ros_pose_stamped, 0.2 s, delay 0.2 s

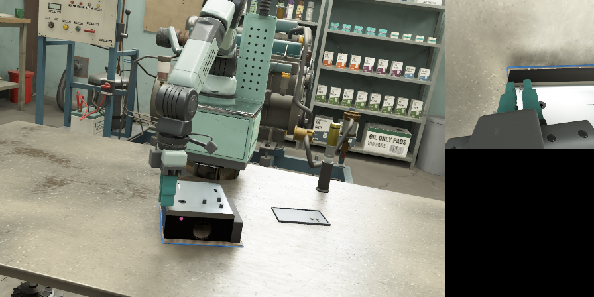R 562 9 98, 0 0 -100, -87 -50 0, 13. Camera 1536 284 501, -95 -16 -26, -20 97 14
pose: {position: {x: 0.5618, y: 0.0085, z: 0.0975}, orientation: {x: -0.865, y: 0.502, z: 0.001, w: 0.001}}
gripper: {position: 0.0130}

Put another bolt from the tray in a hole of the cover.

pose: {position: {x: 0.5620, y: 0.0085, z: 0.0909}, orientation: {x: -0.865, y: 0.501, z: 0.001, w: 0.001}}
